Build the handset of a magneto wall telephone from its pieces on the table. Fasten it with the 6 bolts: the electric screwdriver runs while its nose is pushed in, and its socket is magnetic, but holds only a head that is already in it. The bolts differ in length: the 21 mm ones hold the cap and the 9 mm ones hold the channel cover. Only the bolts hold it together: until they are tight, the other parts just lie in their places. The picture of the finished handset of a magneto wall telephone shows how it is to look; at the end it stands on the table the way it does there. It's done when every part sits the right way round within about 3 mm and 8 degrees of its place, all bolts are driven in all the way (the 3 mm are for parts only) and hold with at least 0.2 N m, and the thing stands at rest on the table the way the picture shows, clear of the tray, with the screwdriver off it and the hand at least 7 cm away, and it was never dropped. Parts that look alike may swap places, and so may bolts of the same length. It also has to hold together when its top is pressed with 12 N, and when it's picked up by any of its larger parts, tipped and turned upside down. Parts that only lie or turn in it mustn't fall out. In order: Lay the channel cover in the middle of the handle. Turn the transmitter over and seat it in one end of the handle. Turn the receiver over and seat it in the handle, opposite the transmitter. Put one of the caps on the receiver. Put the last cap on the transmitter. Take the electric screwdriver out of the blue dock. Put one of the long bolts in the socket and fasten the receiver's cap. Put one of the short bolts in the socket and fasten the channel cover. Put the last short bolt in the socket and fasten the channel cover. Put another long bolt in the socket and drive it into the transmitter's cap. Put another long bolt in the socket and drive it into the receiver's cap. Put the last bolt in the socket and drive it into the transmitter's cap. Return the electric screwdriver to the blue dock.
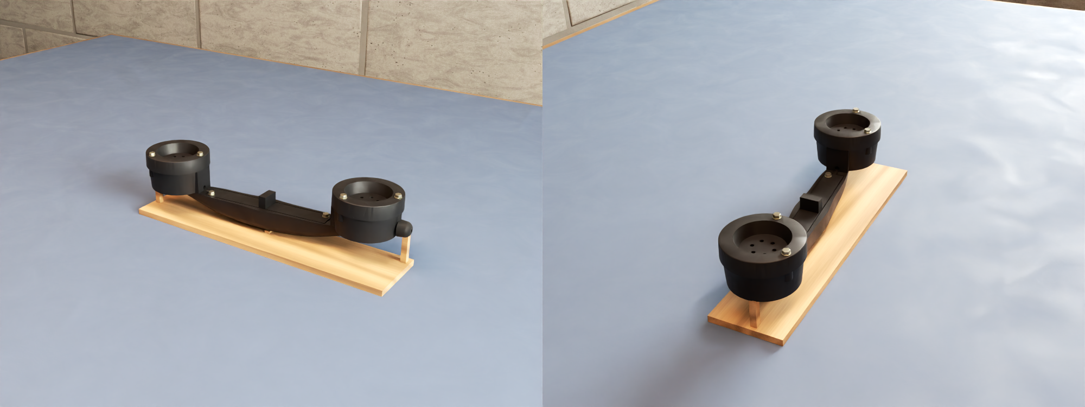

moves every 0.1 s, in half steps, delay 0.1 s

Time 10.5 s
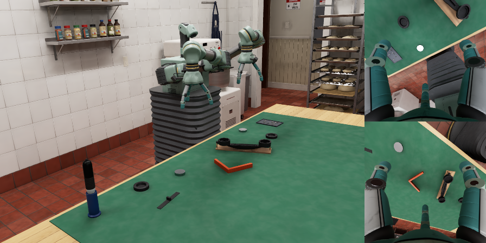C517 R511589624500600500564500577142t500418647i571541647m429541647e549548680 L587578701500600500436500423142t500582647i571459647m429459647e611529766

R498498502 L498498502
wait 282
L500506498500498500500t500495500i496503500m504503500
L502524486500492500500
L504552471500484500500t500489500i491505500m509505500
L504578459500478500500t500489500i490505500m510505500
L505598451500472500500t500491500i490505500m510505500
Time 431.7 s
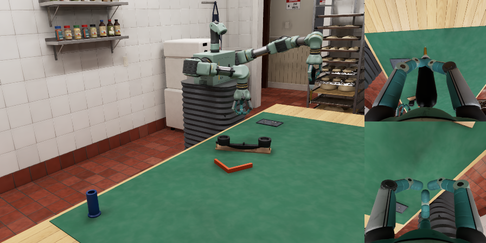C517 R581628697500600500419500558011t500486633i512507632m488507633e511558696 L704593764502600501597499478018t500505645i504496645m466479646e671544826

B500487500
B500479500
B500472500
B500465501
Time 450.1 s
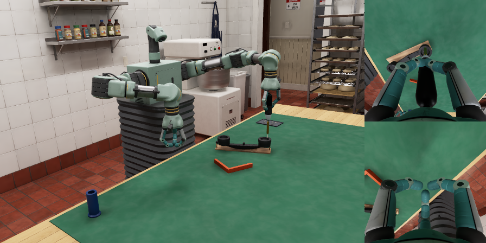C517 R487629587500600500418500557011t500486633i512507632m488507633e417558584 L609607654502600500598499479018t500505645i504496645m466479646e579552719

L499506504
L499508504
L499508504
L499508504
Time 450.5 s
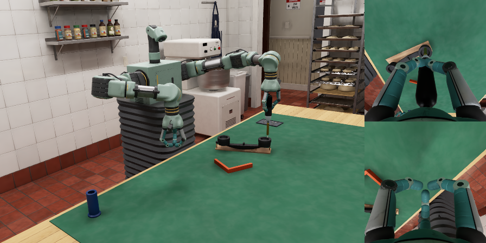C517 R487629587500600500418500557011t500486633i512507632m488507633e417558584 L609608654501600500598499479018t500505645i504496645m466479646e579553719

L499506504
L496506503
hold
L499496504
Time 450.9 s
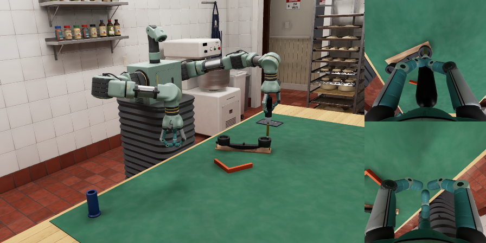C517 R487629587500600500418500557011t500486633i512507632m488507633e417558584 L609610654502600500598498479018t500505645i504496645m466479646e580554719

hold
hold
hold
hold
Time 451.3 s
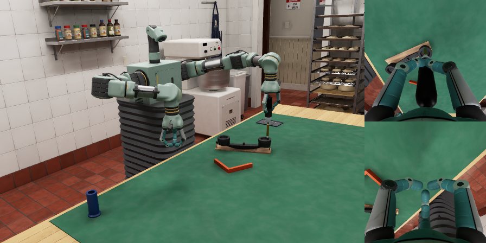C517 R487629587500600500418500557011t500486633i512507632m488507633e417558584 L609610654501600500598499479018t500505645i504496645m466479646e579554719

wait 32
L497498505
L497502505
L499506504
L499510504
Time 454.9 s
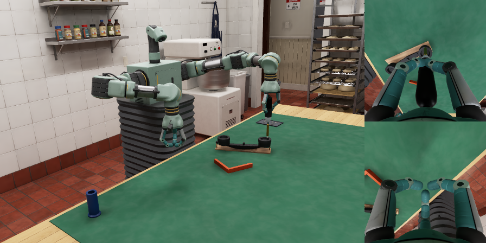C517 R487629587501600500418500557011t500486633i512507632m488507633e417558584 L609610654502600500598498479018t500505645i504496645m466479646e580554719

L499512504
hold
hold
L501510504
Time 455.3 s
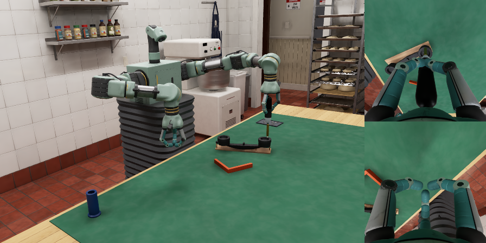C517 R487629587501600500418500557011t500486633i512507632m488507633e417558584 L609611654501600499598498479018t500505645i504496645m466479646e580554720

hold
L501510504
L499510504
hold
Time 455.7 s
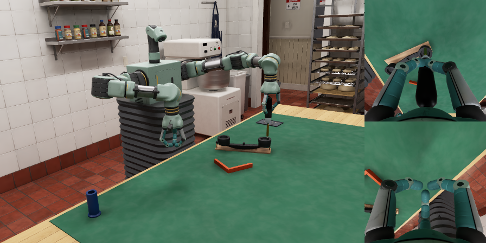C517 R487629587501600500418500557011t500486633i512507632m488507633e417558584 L609611654501600499598499479018t500505645i504496645m466479646e580555720

L499510504
L501510504
hold
L501512504
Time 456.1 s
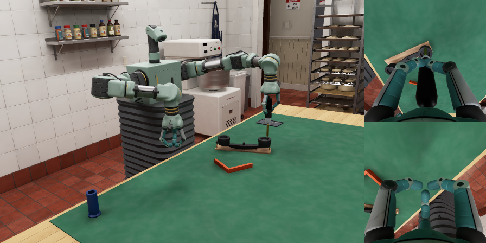C517 R487629587501600500418500557011t500486633i512507632m488507633e417558584 L609611654501600499598499479018t500505645i504496645m466480646e580555720

hold
hold
hold
hold
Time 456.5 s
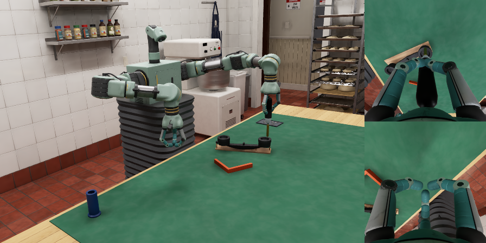C517 R487629587501600500418500557011t500486633i512507632m488507633e417558584 L609611654501600499598499479018t500505645i504496645m465480646e580555720

hold
L499512504
hold
hold
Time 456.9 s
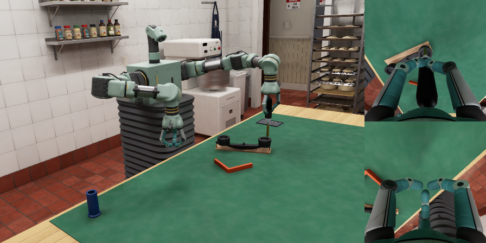C517 R487629587501600500418500557011t500486633i512507632m488507633e417558584 L609611654501600499598499479018t500505645i504496645m465480646e580555720

hold
hold
hold
hold
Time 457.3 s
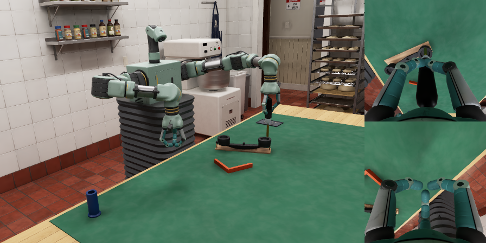C517 R487629587501600500418500557011t500486633i512507632m488507633e417558584 L609612654501600499598499479018t500505645i504496645m465480646e580555720

L499512504
hold
hold
L501512504
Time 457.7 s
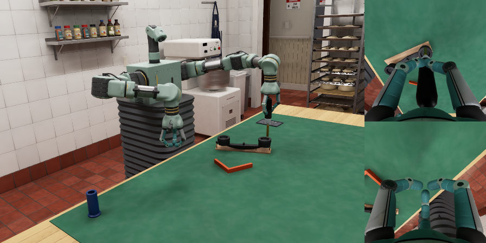C517 R487629587501600500418500557011t500486633i512507632m488507633e417558584 L609612654501600499598499479018t500505645i504496645m465480646e580555720

hold
hold
hold
L499512504
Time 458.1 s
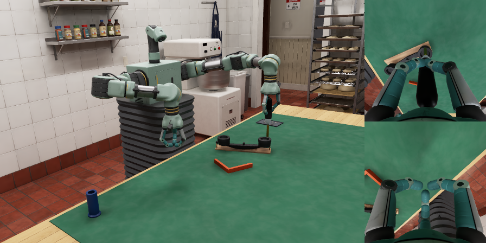C517 R487629587501600500418500557011t500486633i512507632m488507633e417558584 L609612654501600499598499479018t500505645i504496645m465480646e580555720

hold
hold
hold
hold
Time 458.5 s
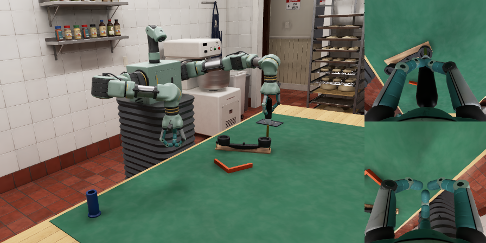C517 R487629587501600500418500557011t500486633i512507632m488507633e417558584 L609612654501600499598498479018t500505645i504496645m465480646e580556720

L501512504
hold
hold
L499512504
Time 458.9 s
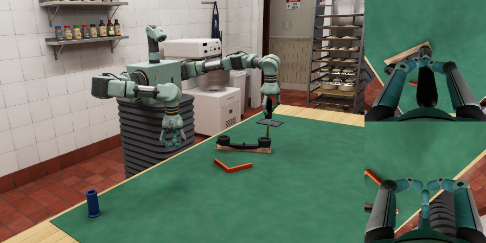C517 R487629587501600500418500557011t500486633i512507632m488507633e417558584 L609612654501600499598499479018t500505645i504496645m465480646e580556720

hold
hold
hold
hold
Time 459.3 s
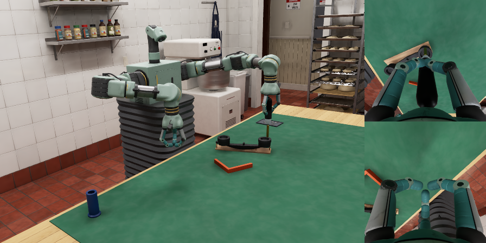C517 R487629587501600500418500557011t500486633i512507632m488507633e417558584 L609612654501600499598498479018t500505645i504496645m465480646e580556720

hold
hold
hold
L499512504
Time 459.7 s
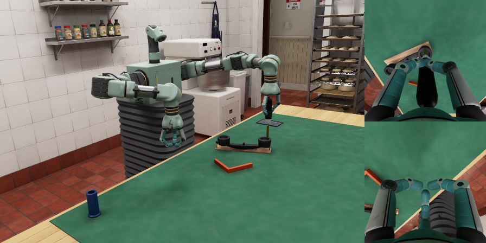C517 R487629587501600500418500557011t500486633i512507632m488507633e417558584 L609612654501600499598498479018t500505645i504496645m465480646e580556720

hold
hold
hold
hold
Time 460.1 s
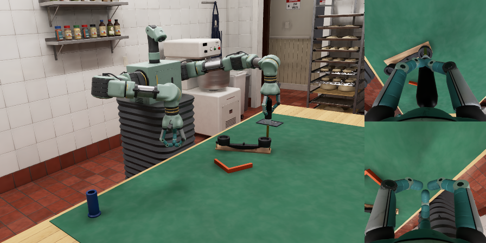C517 R487628587501600500418500557011t500486633i512507632m488507633e417558584 L609613654501600499598498479018t500505645i504496645m465480646e580556720

hold
L501510504t500480485
L501508504t500489491m544498485
L499510506
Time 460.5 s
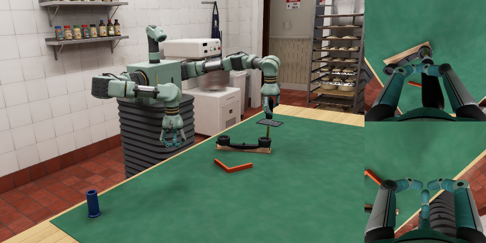C517 R487629587500600500418500557011t500486633i512507632m488507633e417558584 L609613654501600499598499480031t500490636i495482642m459503642e580556720

L499510506t500493493i479534473
Lt500490491
L501512506
hold
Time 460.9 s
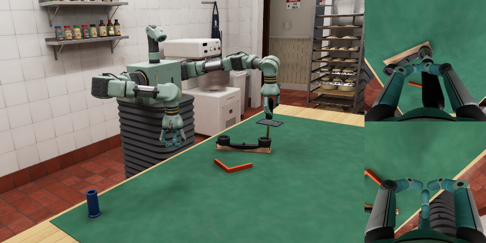C517 R487628587501600500418500557011t500486633i512507632m488507633e417558584 L609614654501600499598498480028t500492638i496484643m458503643e580556720

hold
L499512504
hold
hold
L501512506
L501512506
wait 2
Le488478484
hold
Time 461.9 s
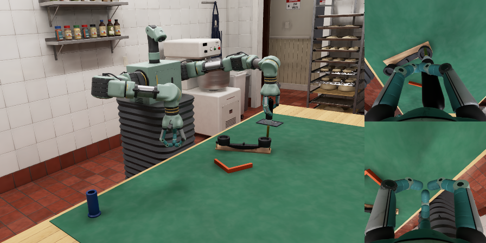C517 R487629587501600500418500557011t500486633i512507632m488507633e418558584 L609614654501600499598499479028t500492638i496484642m458503643e580557720

hold
hold
hold
hold
